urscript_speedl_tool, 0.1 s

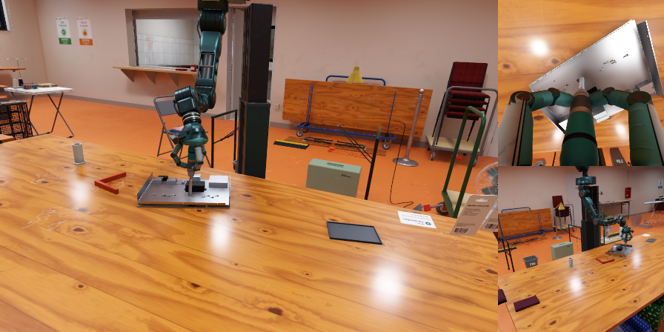R -178 374 995, -5 100 -1, -53 -1 85, 24, tips 0 -21 136, 19 11 136, -16 9 136. Base. Camera 494, 2 34 94, 100 -5 0

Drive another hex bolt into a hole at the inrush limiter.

speedl(in_tool([-0.023, -0.024, -0.002, -0.12, 0.24, 0.01]), a=5)
rq_move(240)
set_thumb([0.000, 0.000, 0.000])
set_index([0.000, 0.000, 0.000])
set_middle([0.000, 0.000, 0.000])
set_base([0.000, 0.000, 0.00])
